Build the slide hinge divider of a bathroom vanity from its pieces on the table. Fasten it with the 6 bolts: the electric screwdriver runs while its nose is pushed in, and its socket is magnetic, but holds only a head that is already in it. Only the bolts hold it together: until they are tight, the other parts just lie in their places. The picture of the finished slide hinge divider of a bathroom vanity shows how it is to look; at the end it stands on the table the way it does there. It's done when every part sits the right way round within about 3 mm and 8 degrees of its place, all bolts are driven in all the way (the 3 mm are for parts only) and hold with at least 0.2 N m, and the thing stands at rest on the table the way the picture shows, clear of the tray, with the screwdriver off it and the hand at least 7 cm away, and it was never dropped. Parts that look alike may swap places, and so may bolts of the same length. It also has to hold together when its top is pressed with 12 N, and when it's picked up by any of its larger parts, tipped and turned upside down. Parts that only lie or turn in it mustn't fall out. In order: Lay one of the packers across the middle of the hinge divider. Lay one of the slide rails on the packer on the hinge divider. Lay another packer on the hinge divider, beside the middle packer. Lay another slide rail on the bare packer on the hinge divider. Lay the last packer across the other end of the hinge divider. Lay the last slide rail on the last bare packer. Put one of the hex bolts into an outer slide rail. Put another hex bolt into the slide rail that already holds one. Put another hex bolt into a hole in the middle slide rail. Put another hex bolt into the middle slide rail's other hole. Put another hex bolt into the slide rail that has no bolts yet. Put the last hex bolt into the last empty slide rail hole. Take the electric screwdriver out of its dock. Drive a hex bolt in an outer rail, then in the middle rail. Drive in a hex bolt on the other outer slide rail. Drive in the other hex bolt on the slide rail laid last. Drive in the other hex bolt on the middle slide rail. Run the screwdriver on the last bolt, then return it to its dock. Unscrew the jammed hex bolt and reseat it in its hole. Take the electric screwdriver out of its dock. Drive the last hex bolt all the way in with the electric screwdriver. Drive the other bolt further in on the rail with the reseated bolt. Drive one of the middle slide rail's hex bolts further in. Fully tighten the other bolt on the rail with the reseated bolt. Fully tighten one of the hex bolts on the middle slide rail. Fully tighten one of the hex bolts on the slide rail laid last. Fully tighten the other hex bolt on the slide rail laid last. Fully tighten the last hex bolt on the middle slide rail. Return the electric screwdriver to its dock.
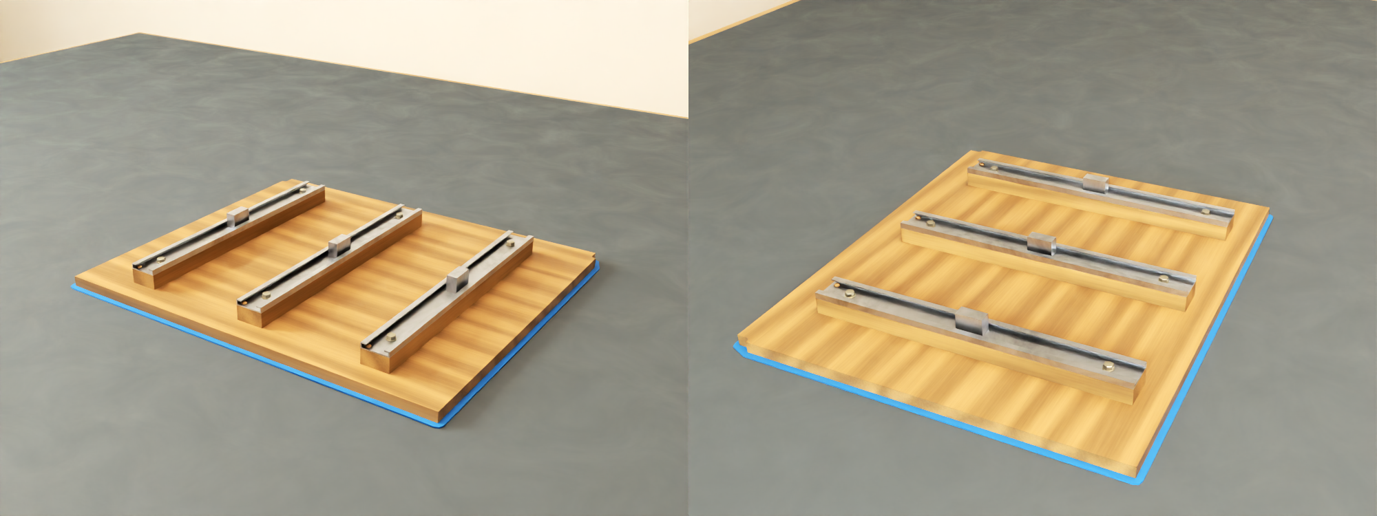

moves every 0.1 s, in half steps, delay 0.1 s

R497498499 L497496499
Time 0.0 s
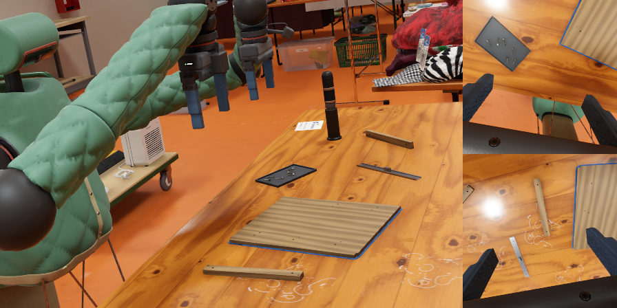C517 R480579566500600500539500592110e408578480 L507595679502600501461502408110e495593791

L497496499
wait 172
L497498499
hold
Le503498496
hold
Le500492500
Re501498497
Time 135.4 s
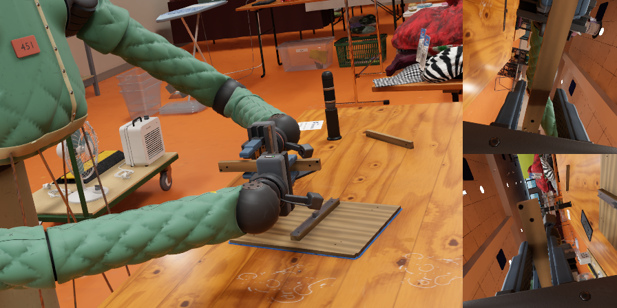C517 R516607573538501592500600499020e373596487 L490607578462502408500400498035e482608753

hold
L498498501
hold
hold
hold
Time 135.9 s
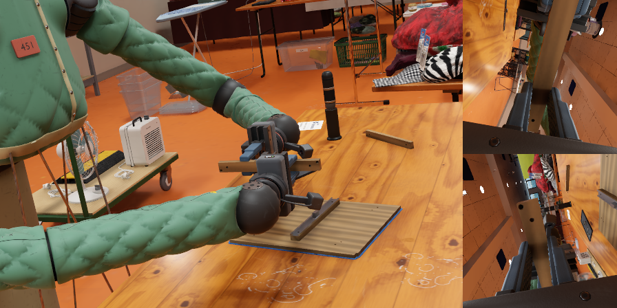C517 R516607573538501592500600499020e373596487 L490607578462501408500400498020e482608753

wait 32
R497496504500500500520
hold
hold
hold
hold
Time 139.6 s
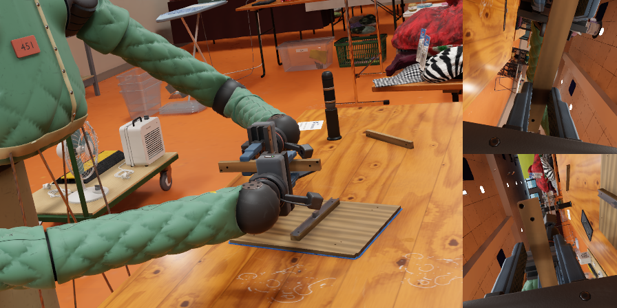C517 R516607573538501592500600499040e372596487 L490607578462502408500400498020e482608753

hold
R496498493
R490498480
R484496463
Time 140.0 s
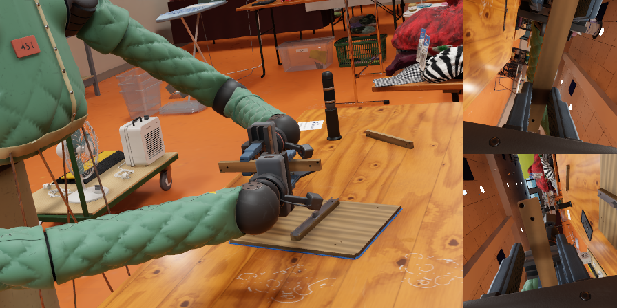C517 R515607571538501592500600499040e371596487 L490607578462502408500400498020e482608752

R476496449
R472496440
R471498439
R481500445494500501520 L500500509502500495500
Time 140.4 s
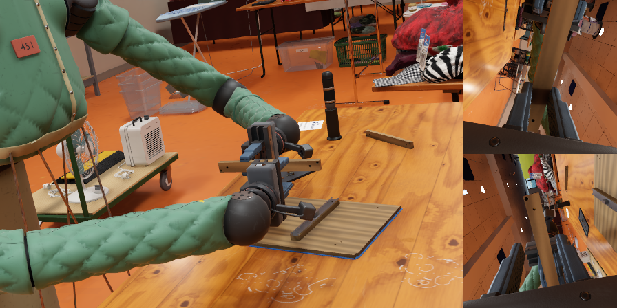C517 R511607561538501592500600499040e366594484 L490607578462502408500400498020e482608753

R500508460483500506500 L506508521506500481500
R516512465471500510500 L512514532510500470500
R521514467466498513500 L512516537512502467500
R523516461463500515500 L512516537513504464500
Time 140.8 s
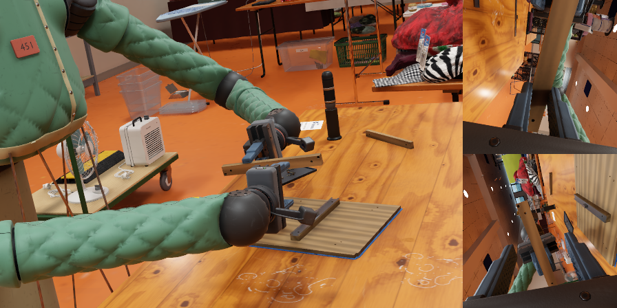C517 R512610551538516591495599485060e365587480 L492610582463512408485401493020e484603756

R521516462463500515500 L511514535513506464500
R521514462464500514500 L510516533513508464500
R519514463464500514500 L510516533512508467500
R519514463463500515500 L513516534512510467500e525456510
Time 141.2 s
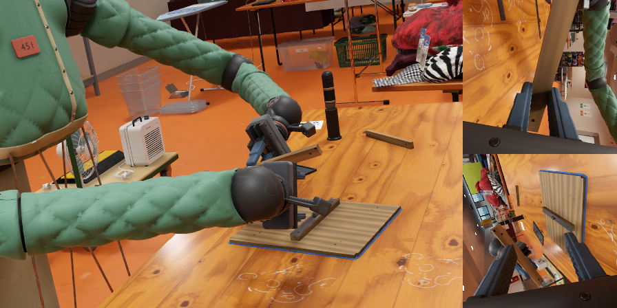C517 R516614543534542584485591460060e371574475 L495615589464530412459410486020e490592762

R519512463463500515500 L513518534514510466500
R518512461464500514500 L511518535514512466500
R518510461464500514500 L509516536514514466500
R520510460463500515500 L512514537515514468500
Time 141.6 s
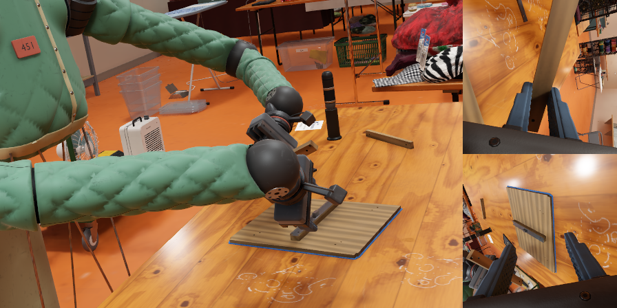C517 R521619534529566569476575438060e379564473 L498620597467547418437424482020e494582766

R520510460463500515500 L512514537514514470500
R519512459463498516500e563460513 L512516537513516469500
R518510460465500515500 L512516537516518469500
R519508459464500514500 L511514535516518469500
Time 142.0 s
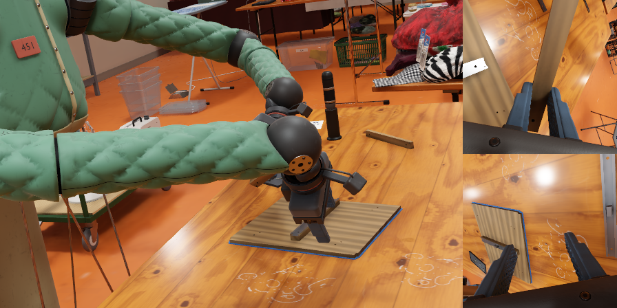C517 R526622523519586547469550420060e391552473 L501625606471564429418445484020e497574769

R517510458464500514500 L510512533515518472500
R517508458463498515500 L511512535515520472500
R516506456464498514500 L514512536516520474500e516474492
R517506458464498514500 L515514537518522473500
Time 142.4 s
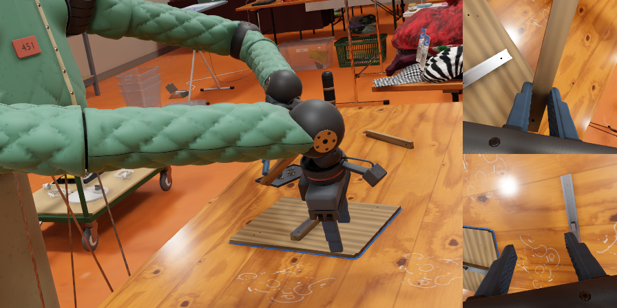C517 R529625514510596526466528410060e398547476 L504628612476575439408462491020e498570770

R515506463469500514500 L514512536517522476500
R512504471476500510500 L513512534517522476500
R508502480483500506500 L513514534518524478500
R504500487487500505500 L513514534518526478500
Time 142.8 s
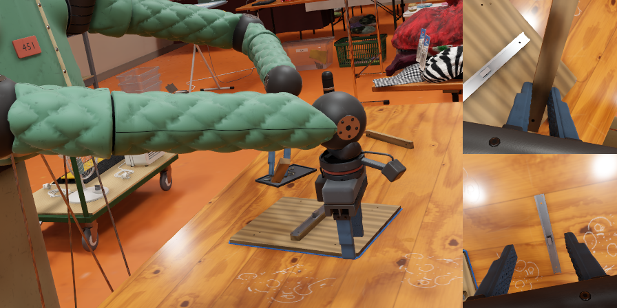C517 R532627506501600505464505407060e409542480 L508632621482587454402482505020e501563769

R502498490490500503500 L511512535519524479500
R501498493494500501500 L511512535519524479500
L513512534520526481500
R500498500 L511518535522528482500
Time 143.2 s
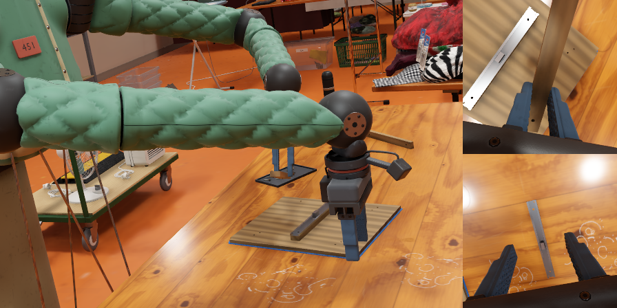C517 R533627504499600500464500407060e410541481 L511635628488594467402494520020e502561769

L512518532520526483500
L510522529521526485500e519490470
L509524527521528485500
L508528521522528486500
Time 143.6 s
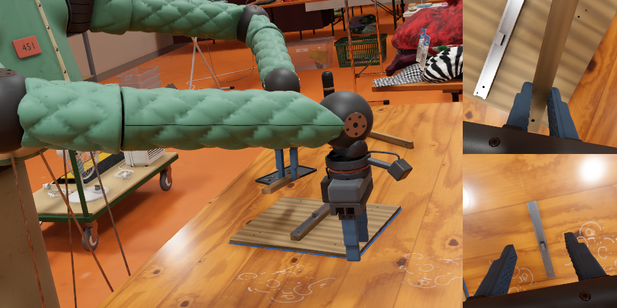C517 R533627504499600500464500407060e411541481 L514640635494599484408501539020e505558766

L505536518521526489500
L504538512518520491500
L501534506509510495500
L498528501
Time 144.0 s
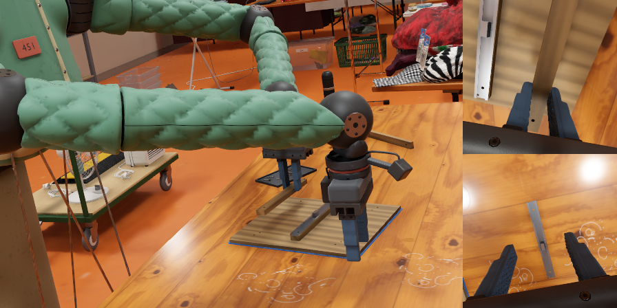C517 R533627504500600500464500407060e411541481 L516648638500600498416501554020e508558760

L498518501
L498510501
L498510501
L498508501
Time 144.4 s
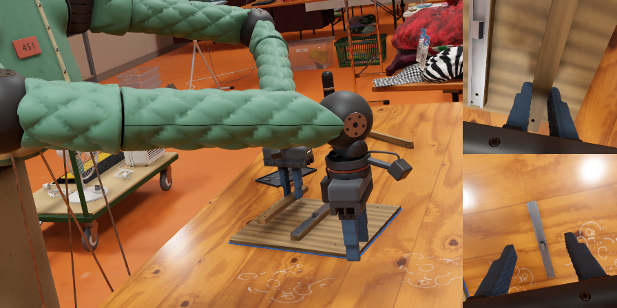C517 R533627504500600500464500407060e411541481 L516653638500600499416501554020e507561758

hold
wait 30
L496498502
L487504505
L477512507501500497500
